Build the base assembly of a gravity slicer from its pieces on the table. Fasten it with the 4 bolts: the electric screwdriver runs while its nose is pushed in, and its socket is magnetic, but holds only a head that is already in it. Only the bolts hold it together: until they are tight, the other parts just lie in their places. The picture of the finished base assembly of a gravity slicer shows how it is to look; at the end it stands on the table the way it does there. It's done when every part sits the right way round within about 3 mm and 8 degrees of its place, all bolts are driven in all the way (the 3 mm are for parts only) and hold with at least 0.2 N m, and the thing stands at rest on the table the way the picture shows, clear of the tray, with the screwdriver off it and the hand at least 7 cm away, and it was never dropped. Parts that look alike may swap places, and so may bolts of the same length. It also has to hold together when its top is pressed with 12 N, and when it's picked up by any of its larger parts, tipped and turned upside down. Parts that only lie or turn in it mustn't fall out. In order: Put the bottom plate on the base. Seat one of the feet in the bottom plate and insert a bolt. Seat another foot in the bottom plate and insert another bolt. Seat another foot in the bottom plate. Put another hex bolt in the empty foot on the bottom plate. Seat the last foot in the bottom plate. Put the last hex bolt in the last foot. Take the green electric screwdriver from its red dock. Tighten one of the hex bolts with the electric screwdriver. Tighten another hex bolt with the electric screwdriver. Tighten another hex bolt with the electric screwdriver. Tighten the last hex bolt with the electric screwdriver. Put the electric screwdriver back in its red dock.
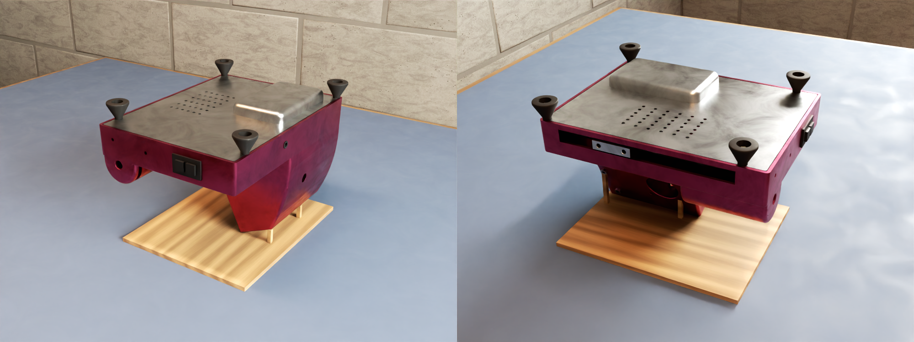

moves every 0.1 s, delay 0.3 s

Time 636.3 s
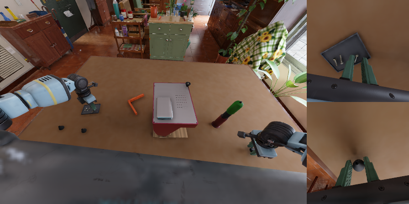C553 R630647280525597494520501598028e644554223 L398643344495600492581500441018e376563280

R501502499497500487516
R500502499499500494500
hold
hold
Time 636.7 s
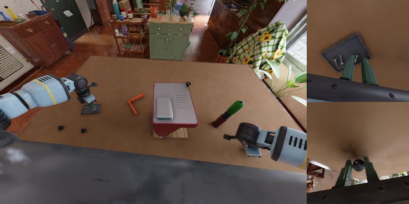C553 R631647280562577487520500598028e639562236 L398642344495600492581500441018e376563280

R500500500
R500499500500500502500
R501498500501500506500
R502499499503500515500
R501500498504501523500
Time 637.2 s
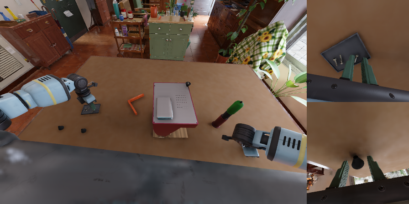C553 R631648280564576487520500598044e638564238 L398642344495600492581500441018e376563280

R501499499505500529500
R500498500507500533504
R500497500508500534500
R500497500508500534497
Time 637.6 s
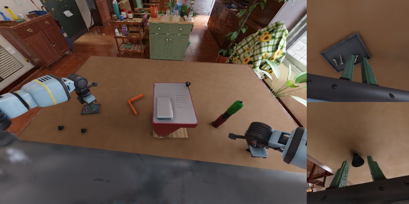C553 R631647279543590490521501598044e641559231 L398642344495600492581499441018e376563280

R501496500507500532500
R501495501506500528500
R501496501505501522500
R501497501504501515500
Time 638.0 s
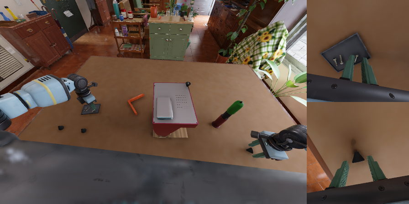C553 R631646279495600500520501598045e645549217 L398642344495600492581499441018e376563280

R500498501502500508500
R499500500501500503504
hold
R500500499500500500497
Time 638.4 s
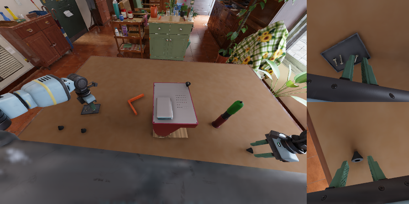C553 R632644280467594507521500598045e645548213 L398642344495600492581499441018e376563280

hold
hold
hold
hold
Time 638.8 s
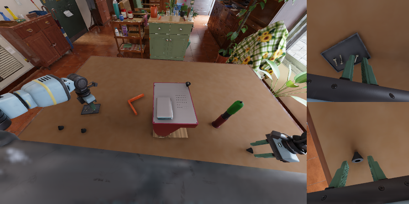C553 R631644279466594507521500598046e645548213 L398642344495600492581500441018e376563280

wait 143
R499502500 L500502501
R498504501500499500500 L500505502500501500503
R497506501 L500509502
R497506500 L500512503500501500496
R498504500 L500511502
R498503500 L500509501e504500503
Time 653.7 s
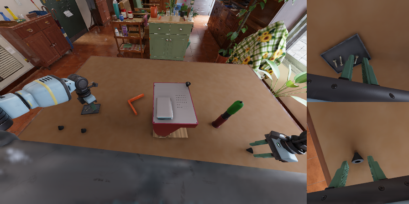C553 R631645280466594507520500598046e645548214 L398644344495600492581499441021e376564280

L499506500
R500500500 L500503501
hold
hold
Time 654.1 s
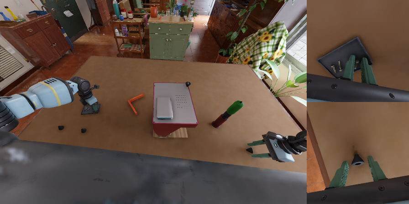C553 R630647280466594507520500598046e645549215 L398648345494599492580499440016e378565282

R500500500499500500497 L501500500500500500497
hold
R500500501500500500497 L500501500500500500497
hold
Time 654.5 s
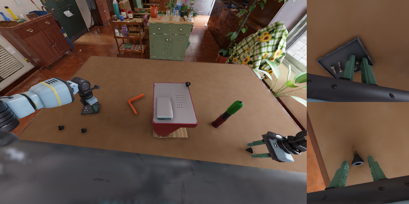C553 R630648280466594507520500598046e645549215 L398649345494600492580500440016e379566282

R500500500500500500497 L500500500500500500497
hold
R500500500500500500497
hold
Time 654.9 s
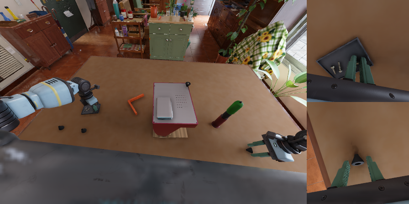C553 R630648280466594506520500598040e645549215 L398649346494600492580500440010e379566282

R500500500500500500497
hold
R500500500500500500497
hold
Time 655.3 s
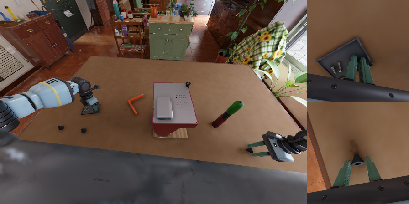C553 R630648280466594506520501598031e645549215 L398649345494600492580500440008e379566282

R500500500500500500497
hold
R500500500500500500497
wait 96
R500498500 L500499500
R500496500 L500496500
R499492501501499499500 L501491500499502498500
